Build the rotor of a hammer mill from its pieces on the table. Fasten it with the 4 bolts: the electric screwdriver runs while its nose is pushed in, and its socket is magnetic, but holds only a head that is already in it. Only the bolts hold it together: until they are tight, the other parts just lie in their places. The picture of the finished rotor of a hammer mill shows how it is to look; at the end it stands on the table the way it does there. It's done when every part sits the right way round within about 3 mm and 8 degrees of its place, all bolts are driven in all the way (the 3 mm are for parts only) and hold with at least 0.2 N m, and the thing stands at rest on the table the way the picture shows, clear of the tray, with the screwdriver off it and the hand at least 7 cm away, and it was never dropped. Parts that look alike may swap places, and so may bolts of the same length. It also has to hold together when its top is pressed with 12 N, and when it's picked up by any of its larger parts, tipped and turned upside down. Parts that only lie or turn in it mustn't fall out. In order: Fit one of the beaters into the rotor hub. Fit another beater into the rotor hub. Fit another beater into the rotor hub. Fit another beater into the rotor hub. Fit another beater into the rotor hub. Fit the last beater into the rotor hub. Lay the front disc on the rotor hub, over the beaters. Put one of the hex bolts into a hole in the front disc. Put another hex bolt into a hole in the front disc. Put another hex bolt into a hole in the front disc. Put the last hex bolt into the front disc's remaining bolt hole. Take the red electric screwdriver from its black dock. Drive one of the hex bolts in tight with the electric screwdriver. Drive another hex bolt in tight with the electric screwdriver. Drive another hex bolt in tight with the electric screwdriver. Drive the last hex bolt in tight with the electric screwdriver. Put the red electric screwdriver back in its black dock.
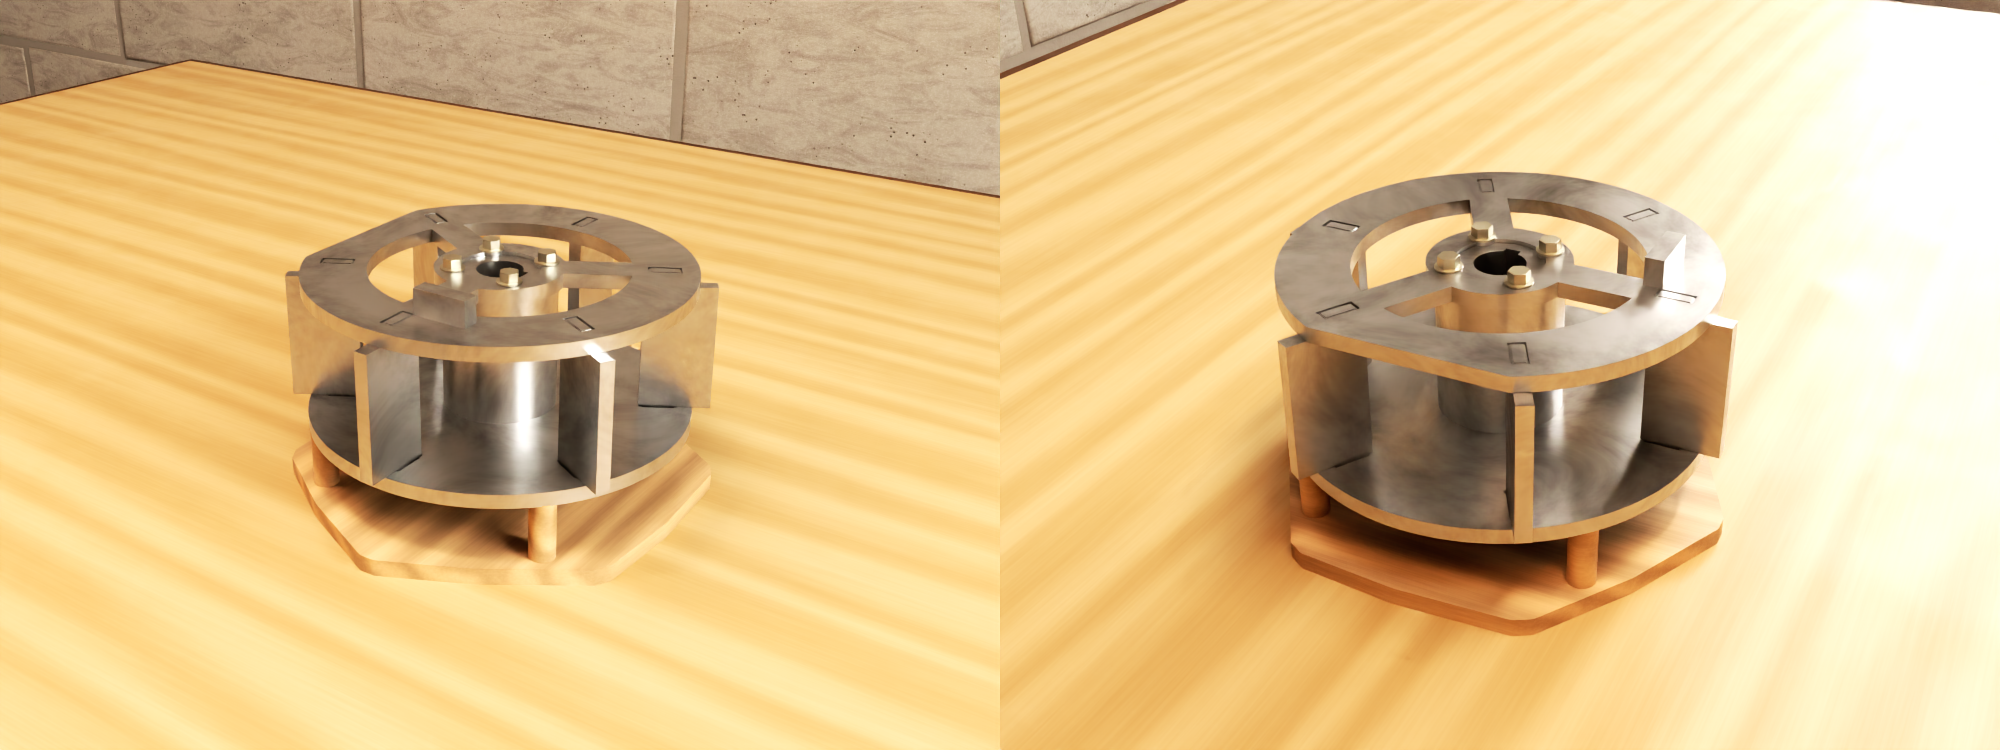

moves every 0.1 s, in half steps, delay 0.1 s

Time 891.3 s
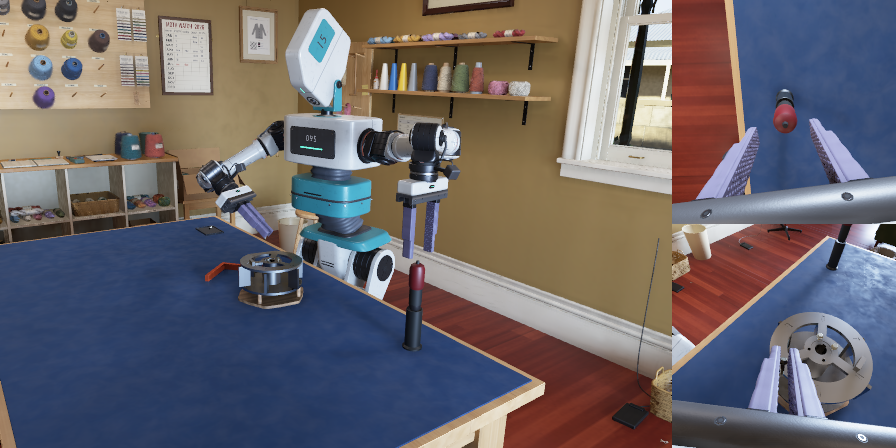C515 R454612640571560464454502411011e390589735 L549595550500600500427500432066e574538619

R534502431491500490500
R523516449493500493500
R513530470497502495500
R506534487498502498500
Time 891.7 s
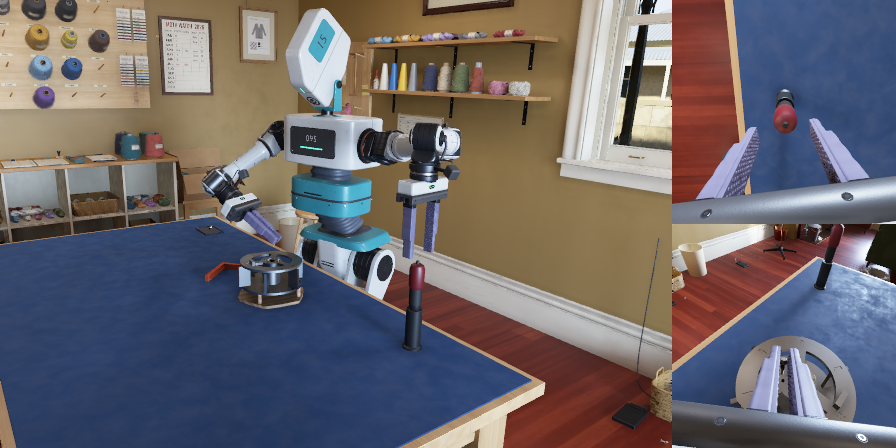C515 R460615629575555462454501411011e396592727 L550595550500600500427500432066e574538619

R501528496
R500518498
R500508500
hold
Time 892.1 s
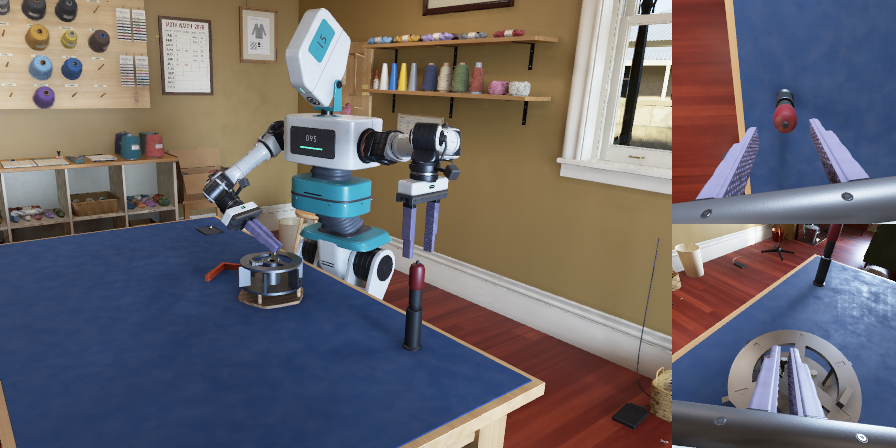C515 R460619628575554462454501411011e398594727 L549595550500600500427500432066e574538619

hold
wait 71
R500502500
R498506500502502498500
R496512501507506497500
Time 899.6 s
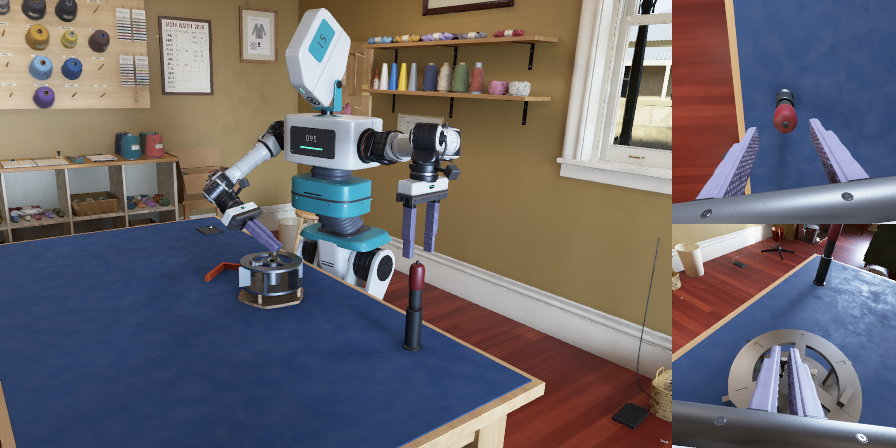C515 R460620628575554462453502412011e398594728 L549595550500600500427500432066e574538619

R498512502505504497500
R500508502
R500504500
R502504498498500498500
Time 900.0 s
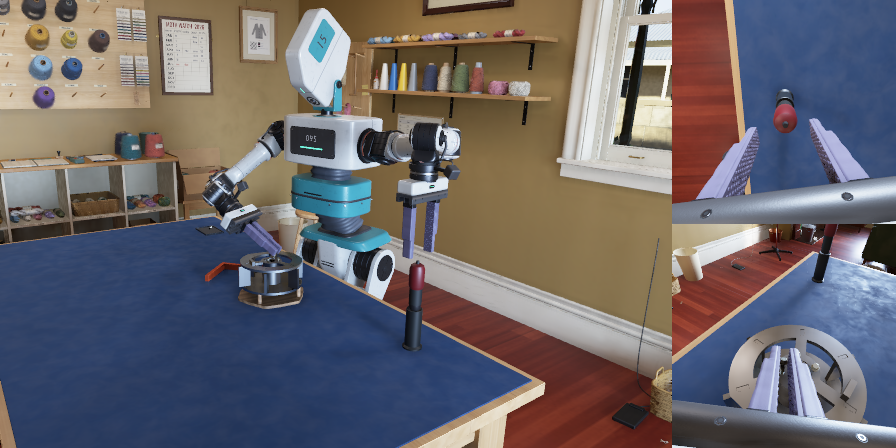C515 R460622628575554461452504413011e398595728 L549595550500600500427500432066e574538619

R500502498496500489500
R498502500491500480500
R498500502490500478500
R498498502489500480500
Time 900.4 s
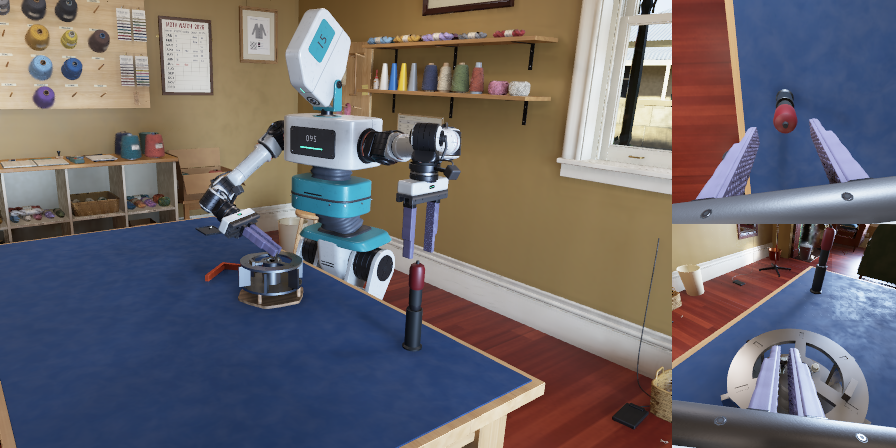C515 R460622628580543459452505412011e399598730 L549595550500600500427500432066e574539619

R496498501489500480500
R496498501489500480500
R496500501491502482500
R496500501494502489500
